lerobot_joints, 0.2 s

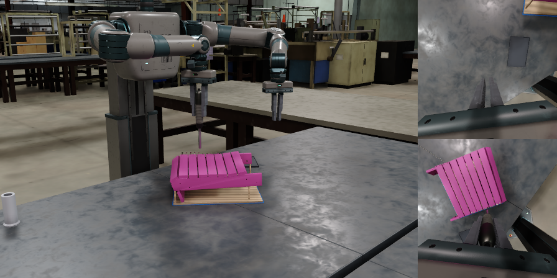R joints 86 28 -91 119 85 -89 -21, 493 -77 263, 0 0 -100, -92 -38 0, 30. L joints 82 65 -100 116 79 -76 23, 505 379 180, 0 0 -100, -48 -88 0, 12. Torso joints 805. Base. Camera 1766 -1172 582, -72 65 -24, 67 74 -1
{"right_j1.pos": 85.9, "right_j2.pos": 28.4, "right_j3.pos": -91.2, "right_j4.pos": 119.4, "right_j5.pos": 85.0, "right_j6.pos": -88.9, "right_j7.pos": -21.4, "right_grip.pos": 23, "left_j1.pos": 82.2, "left_j2.pos": 65.4, "left_j3.pos": -99.8, "left_j4.pos": 116.0, "left_j5.pos": 79.5, "left_j6.pos": -76.1, "left_j7.pos": 23.5, "left_grip.pos": 9, "t1.pos": 805.2, "forward.pos": 0.0, "left.pos": 0.0, "turn_left.pos": 0.0}

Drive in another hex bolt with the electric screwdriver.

{"right_j1.pos": 85.8, "right_j2.pos": 29.3, "right_j3.pos": -91.2, "right_j4.pos": 119.5, "right_j5.pos": 84.7, "right_j6.pos": -88.7, "right_j7.pos": -22.1, "right_grip.pos": 0, "left_j1.pos": 82.2, "left_j2.pos": 65.4, "left_j3.pos": -99.8, "left_j4.pos": 116.0, "left_j5.pos": 79.5, "left_j6.pos": -76.1, "left_j7.pos": 23.5, "left_grip.pos": 9, "t1.pos": 805.3, "forward.pos": 0.0, "left.pos": -0.1, "turn_left.pos": 0.0}
